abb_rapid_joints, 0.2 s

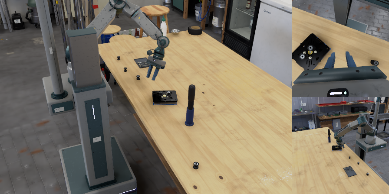R joints 58 53 -53 106 27 64 120, -27 -401 96, -15 42 -90, 90 43 5, 34. Torso joints 495. Base. Camera -1564 210 1006, 79 -30 -54, -36 -93 -1
MoveAbsJ [58.1,52.5,-53.1,106.4,27.3,64.4,120.0], vmax, fine, tool0;
g_MoveTo 33.7;
Set_torso [495.3];
Set_base [0.0,0.0,0.0];

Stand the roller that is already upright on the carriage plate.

MoveAbsJ [52.6,46.0,-50.4,114.5,30.8,54.7,117.9], vmax, fine, tool0;
Set_base [-0.1,-0.1,0.0];
